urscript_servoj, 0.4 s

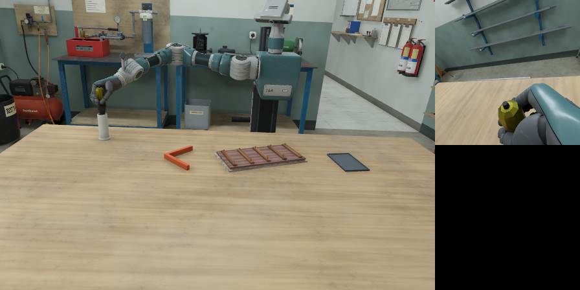R joints 69 111 -78 85 65 -25 105, 414 -749 167, 82 3 -57, 3 -100 -1, 0, tips 14 37 122, 22 52 124, 5 52 124, -10 41 60, -21 40 54. Torso joints 526. Base. Camera 1683 -307 527, -92 2 -38, 1 100 4
servoj([1.2129, 1.9393, -1.3675, 1.4865, 1.1296, -0.4333, 1.8373])
rq_move(254)
set_thumb([0.014, 0.037, 0.122])
set_index([0.022, 0.052, 0.124])
set_middle([0.005, 0.052, 0.124])
set_ring([-0.010, 0.041, 0.060])
set_little([-0.021, 0.040, 0.054])
set_torso([0.526])
set_base([0.000, 0.000, 0.0000])

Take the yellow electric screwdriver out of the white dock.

servoj([1.1955, 1.9519, -1.2075, 1.4765, 1.2585, -0.5637, 1.6869])
rq_move(255)
set_thumb([0.020, 0.072, 0.104])
set_index([0.019, 0.033, 0.115])
set_middle([0.004, 0.037, 0.115])
set_ring([-0.010, 0.042, 0.057])
set_little([-0.021, 0.041, 0.051])
set_base([0.000, 0.000, 0.0001])
